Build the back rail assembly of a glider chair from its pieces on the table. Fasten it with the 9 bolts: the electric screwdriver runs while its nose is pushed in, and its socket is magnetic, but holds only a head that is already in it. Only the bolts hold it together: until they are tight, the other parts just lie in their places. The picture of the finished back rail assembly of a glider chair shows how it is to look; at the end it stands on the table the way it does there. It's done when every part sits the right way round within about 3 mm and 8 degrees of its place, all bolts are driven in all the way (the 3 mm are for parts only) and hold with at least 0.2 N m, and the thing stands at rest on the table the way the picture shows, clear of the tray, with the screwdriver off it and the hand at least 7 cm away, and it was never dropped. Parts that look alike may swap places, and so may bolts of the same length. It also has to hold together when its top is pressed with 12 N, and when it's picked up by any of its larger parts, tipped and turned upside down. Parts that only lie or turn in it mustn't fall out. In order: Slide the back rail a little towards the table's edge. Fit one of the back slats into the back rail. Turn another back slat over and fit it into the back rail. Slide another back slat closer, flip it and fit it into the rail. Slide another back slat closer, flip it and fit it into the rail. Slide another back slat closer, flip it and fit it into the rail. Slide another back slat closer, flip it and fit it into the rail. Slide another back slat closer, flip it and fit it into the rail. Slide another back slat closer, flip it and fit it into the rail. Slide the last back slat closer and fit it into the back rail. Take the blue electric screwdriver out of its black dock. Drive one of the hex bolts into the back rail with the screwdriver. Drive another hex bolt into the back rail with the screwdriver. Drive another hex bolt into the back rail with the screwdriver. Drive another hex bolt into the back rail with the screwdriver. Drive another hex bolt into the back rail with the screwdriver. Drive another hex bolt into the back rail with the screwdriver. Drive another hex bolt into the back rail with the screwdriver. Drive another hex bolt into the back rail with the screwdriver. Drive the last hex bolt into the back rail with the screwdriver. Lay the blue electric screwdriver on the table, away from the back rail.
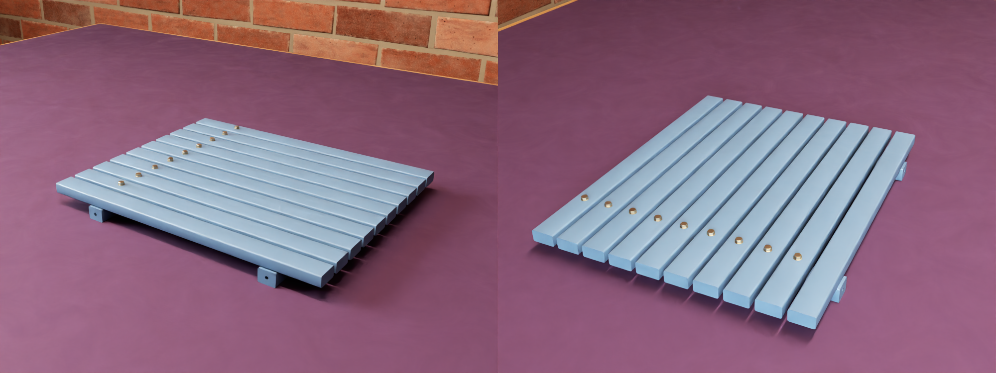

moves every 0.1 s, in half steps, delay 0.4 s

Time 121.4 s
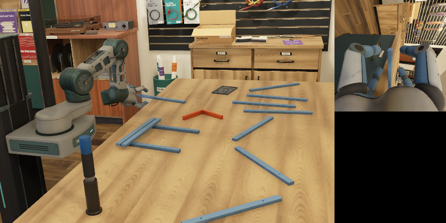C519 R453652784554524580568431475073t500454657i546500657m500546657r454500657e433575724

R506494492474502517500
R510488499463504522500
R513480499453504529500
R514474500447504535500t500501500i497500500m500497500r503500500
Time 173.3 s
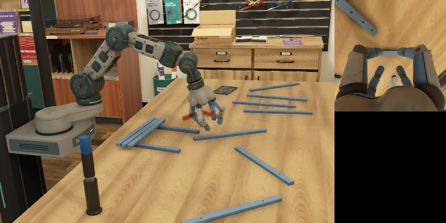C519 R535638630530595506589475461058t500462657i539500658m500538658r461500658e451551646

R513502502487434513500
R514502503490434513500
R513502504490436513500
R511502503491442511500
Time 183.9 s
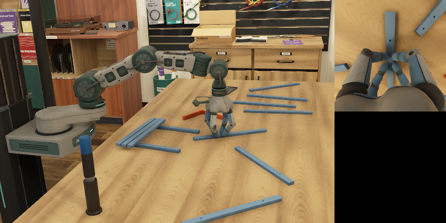C519 R544649631500600500557500582022t500479656i520500656m500520656r479500656e474573641

hold
hold
hold
hold
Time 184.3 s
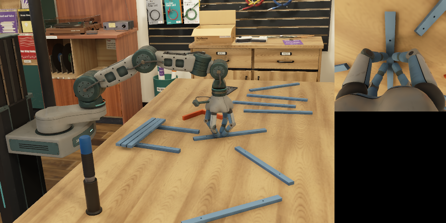C519 R544649631500600500557500582022t500479656i520500656m500520656r479500656e474573641

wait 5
R500500500
R500494500
R498484500
R498474500
R500464500
R500456502
R493458515500502500500
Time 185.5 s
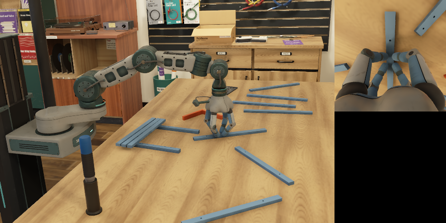C519 R544649631500600501557500582022t500479656i520500656m500520656r479500656e474573641

R484466531500504500500
R476480552500506500500
R468492569500510500500e469468555
R462498582500512500500
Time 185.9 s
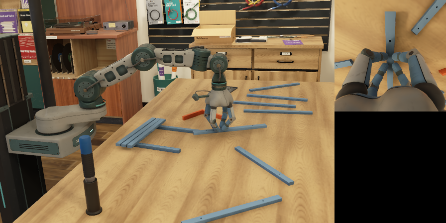C519 R544642631500600500557500582022t500480656i520500656m500520656r479500656e473570641

R458500590500512500500
R458500590500512500500
R458498592500512502500
R457498594500512502500
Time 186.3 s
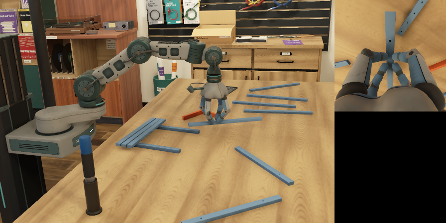C519 R539638640500600501561500579022t500480656i520500656m500520656r479500656e468564648

R457500594500514500500
R455500593500514500500
R453500593500512500500
R455500593500512500500
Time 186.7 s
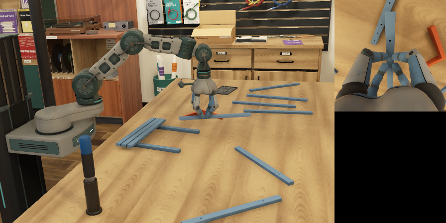C519 R530638660500600500568500574022t500480656i520500656m500520656r479500656e460557661

R455500593500512500500e465494552
R455500595500512500500
R457500596502512502500
R459500594502512500500
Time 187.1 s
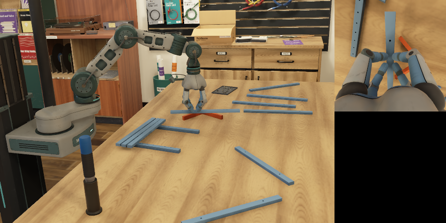C519 R521638679500600500574500567022t500480656i520500656m500520656r479500656e452553672

R460500590500512500500
R455500593500512500500
R455500593500512500500
R455500593502512500500
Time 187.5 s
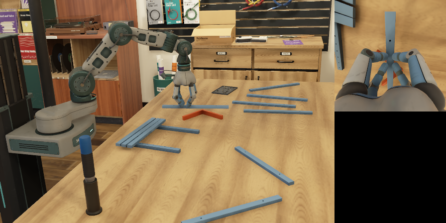C519 R511638700500600500580500560022t500480656i520500656m500520656r479500656e445551683

R454498591502512500500
R456500591500512500500
R456502591500512500500
R457502594500512500500e476520550
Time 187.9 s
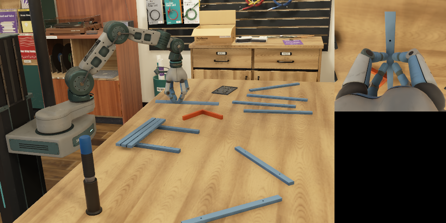C519 R502638719500600500586500552022t500480656i520500656m500520656r479500656e439551692

R458500590500512498500
R455500593500512498500
R457500594502514500500
R458500590502512500500
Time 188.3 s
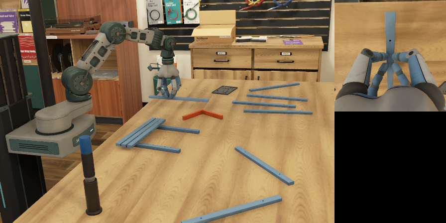C519 R493639739500600500590500544022t500480656i520500656m500520656r479500656e434553702

R459500584500510500500
R463502574500510500500
R471506564502508500500
R481512547502506500500
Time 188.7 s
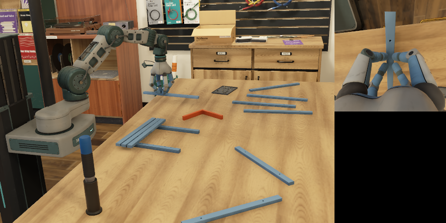C519 R484639758500600500594500535022t500480656i520500656m500520656r479500656e430559712

R486520532502504498500
R492526519
R494524511500502500500
R499520504
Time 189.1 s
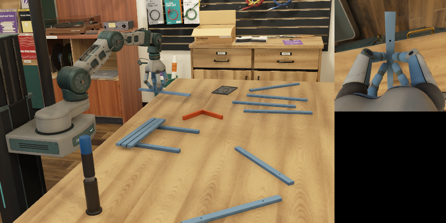C519 R476639774500600500596500528021t500480656i520500656m500520656r479500656e429566721

R500516500
R500510498
R500506500
hold
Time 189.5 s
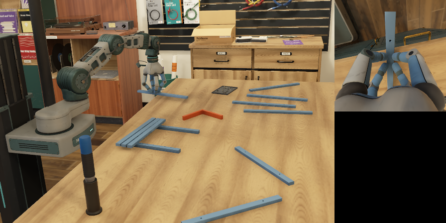C519 R474644779500600500597500525021t500480656i520500656m500520656r479500656e429570724

hold
hold
hold
hold
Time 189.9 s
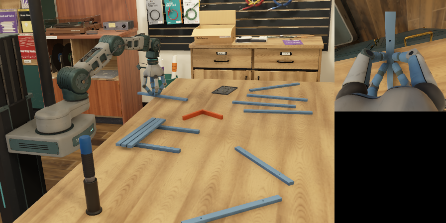C519 R474647779500600500597500525021t500480656i520500656m500520656r479500656e429571724

hold
Rt500510495i485500492m500485492
R500504500t500517491i474500485m500475485r525500485
R500508500t500521488i468500479m500468479r531500480
R500510500i468500478r532500479
R500508498t500522487
R498506498
hold
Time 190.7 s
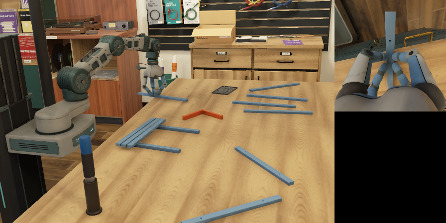C519 R474648779500600500597500525021t500480656i520500656m500520656r480500656e429571724

R500502500t500518490i472500483m500473483r527500484
R500502500t500507496i488500493m500488493r512500493
Rt500496501i503500501m500503501r497500501
Rt500493502i508500502m500508502r493500502
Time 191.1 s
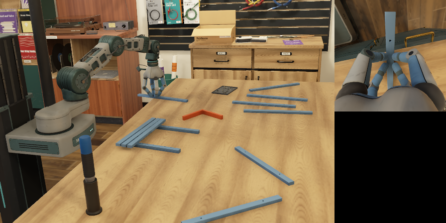C519 R474649779501600500597499525021t500480656i520500656m500520656r480500656e429571724

Rt500491502i509500502m500509502r492500502
Rt500492502i510500502m500509502r493500502
Rt500498501i505500501m500504501r497500501
Rt500498500i503500500m500503500r497500500
Rt500497500i503500500m500504500r495500500
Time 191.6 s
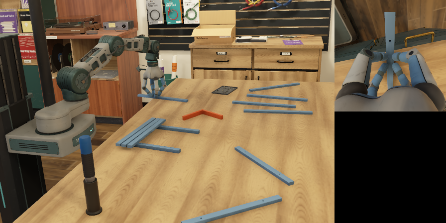C519 R474649779500600500597500525025t500477656i521500656m500521656r478500656e429571725

R500498500
Rm500502500r497500500
Rt500499500i502500500m500501500r498500500
R500498500t500494500i506500500m500506500r494500500
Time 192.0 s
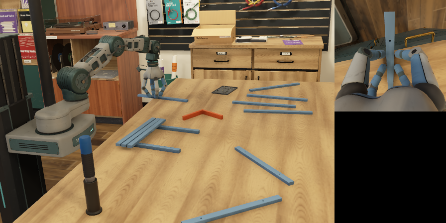C519 R474650779500600500597500525040t500471658i530500658m500530658r471500657e429571724

R500496500
R493496503
R482498509
R468498516
R461498521
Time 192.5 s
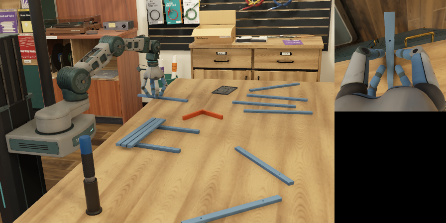C519 R474649779500600500597500525048t500467658i533500658m500533658r466500657e429571724

R459498524e471500515
R459500524
R461500521
R468502518
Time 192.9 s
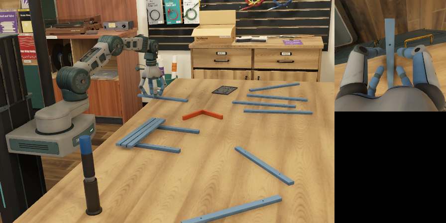C519 R470649781500600500597500525057t500462658i538500658m500538658r462500658e427570725

R475506515
R479510512
R484510509
R489508506
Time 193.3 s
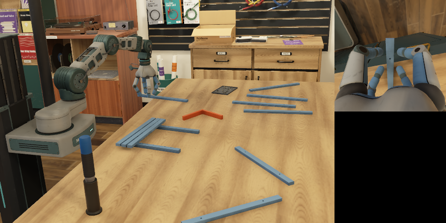C519 R462649786500600500597500525057t500462658i538500658m500538658r462500658e421570728

R493506505
R496504501
R498502502
R500500500
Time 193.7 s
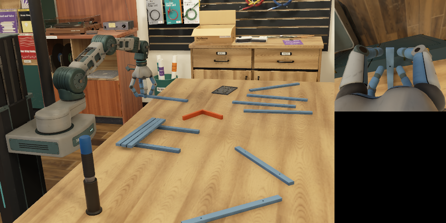C519 R457650789500600500597500525057t500462658i538500658m500538658r462500658e419571730

hold
hold
hold
hold
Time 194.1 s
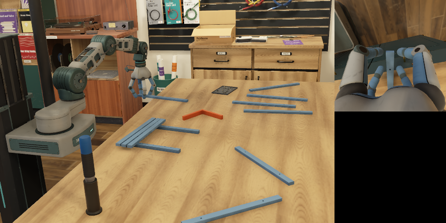C519 R456651790500600500597500525057t500462658i538500658m500538658r462500658e418571730

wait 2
Rt500507500i494500500m500495500r505500500
hold
Ri494500500m500495500r505500500
Rt500507500i494500500m500495500r505500500
Rt500506500i494500500m500495500r505500500
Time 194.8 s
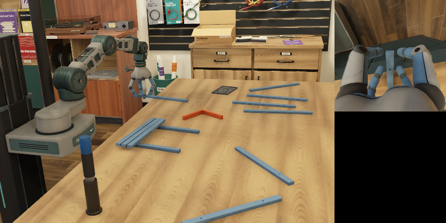C519 R456651790500600500597500525057t500462658i538500658m500538658r462500658e418571730

Rt500507500i494500500m500495500r505500500
R500500500t500507499i494500500m500495500r505500500
Rt500502499i499500499m500495500r505500500
Rm500495500r505500500
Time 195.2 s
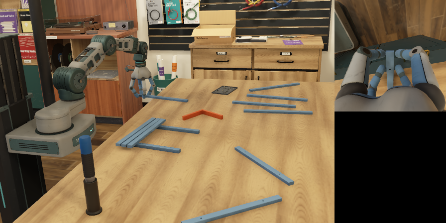C519 R456651790500600500597500525042t500471658i531500658m500532658r468500657e418571730

Rm500499500r505500500
Rt500504498i494500498m500496498r503500498
Rt500509497i487500496m500490496r508500496
Rt500512495i481500493m500483492r514500493
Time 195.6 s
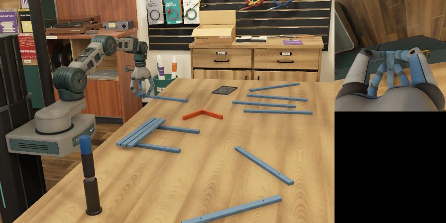C519 R456651790500600500597500525034t500475658i528500658m500528658r473500658e418571730

Rt500513495i482500492m500482492r516500492
Rt500512495
Rr515500493
hold
Re507496497
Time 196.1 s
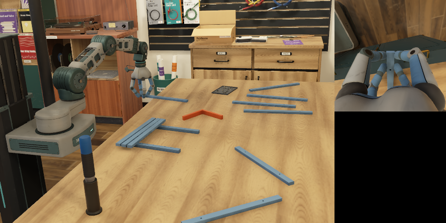C519 R456652790500600500597500525030t500476657i526500657m500526657r476500657e418571730

Re514492492
Re518492491
Re518496489
Re518498489
Re518500489
R500492498505500497500
